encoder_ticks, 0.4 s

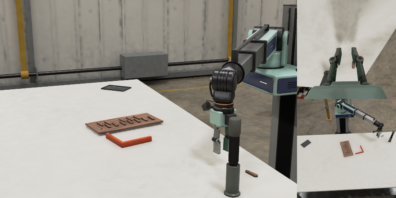R joints -47 87 162 165 0 -87 -56, 589 572 61, 0 -1 -100, -98 -22 0, 30. Torso joints 600. Base. Camera 1272 1816 601, -31 -91 -26, -95 33 -1
1516,3038,162,165,2046,1055,1414,30,600,0,0,2048

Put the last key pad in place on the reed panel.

1434,3038,182,185,2050,1058,1492,30,600,0,0,2048
